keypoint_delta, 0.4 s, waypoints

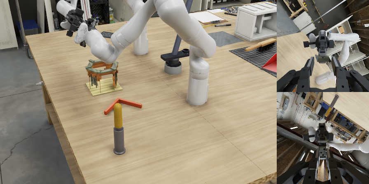R -271 482 1434, 42 0 -91, 78 50 36, 15. L -250 482 1387, -39 1 92, 47 -86 21, 44. Camera 827, 0 51 86, 100 0 0

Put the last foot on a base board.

R500500500511507505488492495 L499500503499500501499500500
